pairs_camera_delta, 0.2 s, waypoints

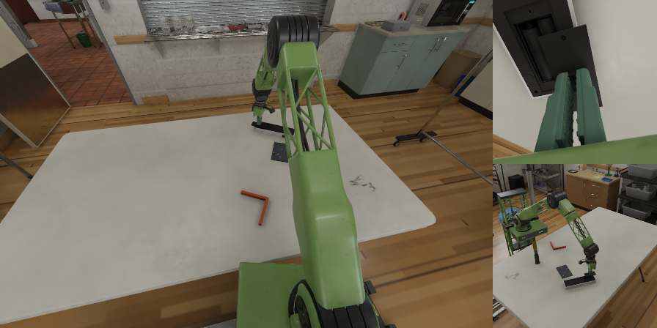R 79 -247 1159, 0 66 75, -35 70 -62, 7. Base. Head 2 48. Camera 747, 0 -67 -74

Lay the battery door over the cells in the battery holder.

position x=+11 y=-3 z=+5 rotation rx=-1.8 ry=-1.3 rz=+1.2 grip=-6 | base forward=+0 left=+0 turn_left=+0.0
